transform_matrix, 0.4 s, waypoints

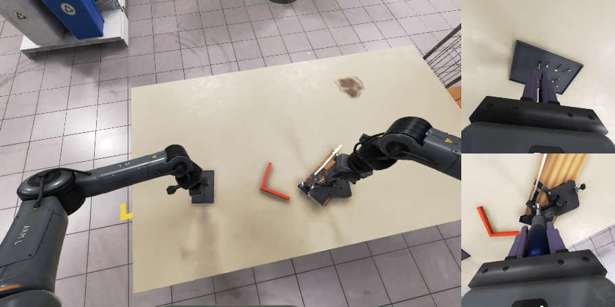R 395 -382 190, 1 -1 -100, -26 -97 1, 35. L 372 127 45, 1 -5 -100, 98 18 0, 10. Base. Head 0 69. Camera 216 0 857, 36 0 -93, 0 -100 0
right matrix: 0.966 -0.257 0.005 0.395 -0.257 -0.966 -0.009 -0.382 0.007 0.007 -1.000 0.190; gripper: 0.035
left matrix: -0.176 0.984 0.006 0.372 0.983 0.176 -0.049 0.127 -0.049 -0.003 -0.999 0.045; gripper: 0.010
base: 0.000 0.000 0.000
head: 0.001 1.201

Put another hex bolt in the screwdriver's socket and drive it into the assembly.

right matrix: 0.966 -0.257 0.007 0.395 -0.257 -0.966 -0.009 -0.382 0.009 0.007 -1.000 0.186; gripper: 0.000
left matrix: -0.176 0.984 0.005 0.371 0.983 0.176 -0.049 0.127 -0.050 -0.004 -0.999 0.044
head: 0.002 1.201
